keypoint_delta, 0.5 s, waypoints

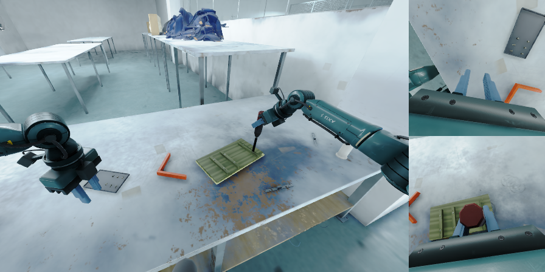R 237 347 594, -37 75 54, 82 0 57, 30. L -317 377 263, 0 100 0, 16 0 99, 31. Base. Camera 1292, 0 57 82, 100 0 0

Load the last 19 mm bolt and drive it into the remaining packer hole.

R499505501525501516477501482 L500500501500501499500500499 B500500500
